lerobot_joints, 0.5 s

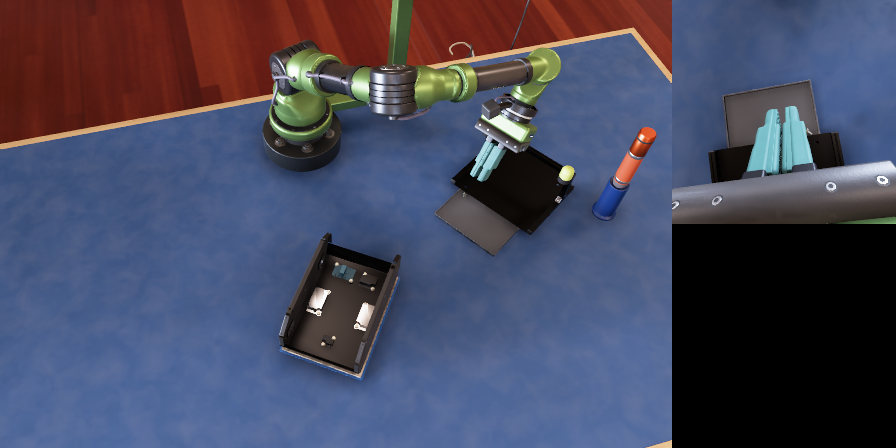R joints -16 60 75 98 -120 135 -67, 259 296 110, 30 -47 -83, -85 -53 0, 6. Camera 962 -178 1086, -55 15 -82, 26 97 0
{"j1.pos": -16.4, "j2.pos": 60.0, "j3.pos": 75.4, "j4.pos": 97.5, "j5.pos": -120.4, "j6.pos": 134.8, "j7.pos": -66.5, "grip.pos": 7}

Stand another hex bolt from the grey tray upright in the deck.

{"j1.pos": -34.3, "j2.pos": 60.1, "j3.pos": 43.7, "j4.pos": 72.1, "j5.pos": -97.6, "j6.pos": 148.8, "j7.pos": -55.2, "grip.pos": 4}
